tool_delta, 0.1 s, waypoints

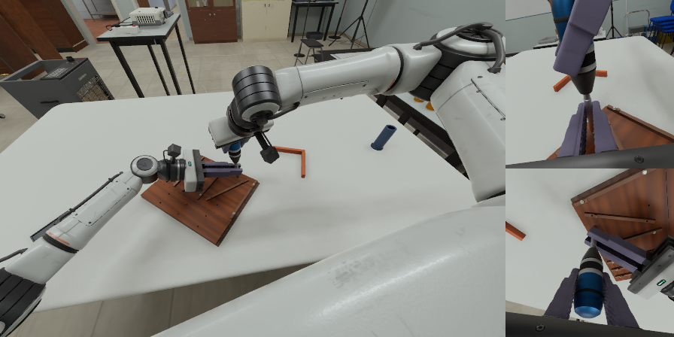R -59 336 368, -25 83 49, -89 1 -46, 37. L -51 432 358, 89 35 30, 31 1 -95, 11. Base. Head -20 50. Camera 496, 0 77 64, 100 0 0

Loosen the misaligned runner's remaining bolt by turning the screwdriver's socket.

R500502500484500478490 L500500500517501493489 B500500500 E501501
